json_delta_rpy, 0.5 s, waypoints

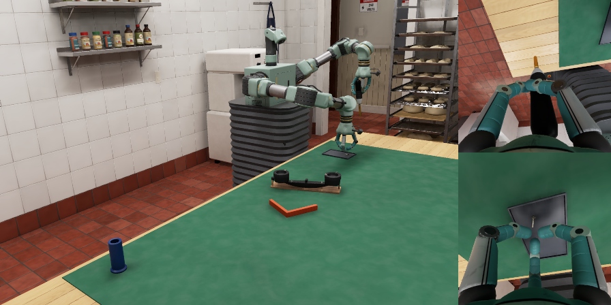R 493 -26 27, 0 0 -100, -73 -69 0, 12, tips 0 -14 133, 12 7 133, -12 7 132. L 442 302 270, 1 0 -100, 33 -95 0, 31, tips 0 -10 136, -7 -18 142, -41 3 143. Base. Camera 1328 -1942 671, -62 73 -30, 77 63 -5

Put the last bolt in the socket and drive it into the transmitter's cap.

{"right": {"position": {"x": 0.0, "y": 2.5, "z": -27.8}, "rotation": {"roll": -0.2, "pitch": 0.2, "yaw": -5.9}, "thumb": {"thumb_x": 0.0, "thumb_y": 0.1, "thumb_z": 0.1}, "index": {"index_x": -0.6, "index_y": -0.4, "index_z": -0.1}, "middle": {"middle_x": -0.1, "middle_y": 0.2, "middle_z": -0.1}}, "left": {"position": {"x": -0.2, "y": 0.1, "z": 1.0}, "rotation": {"roll": -0.1, "pitch": 0.1, "yaw": 0.0}, "grip": 0.11, "thumb": {"thumb_x": 0.0, "thumb_y": -7.7, "thumb_z": -6.0}, "index": {"index_x": -20.0, "index_y": 33.1, "index_z": -27.4}, "middle": {"middle_x": 44.0, "middle_y": -1.8, "middle_z": -15.9}}}
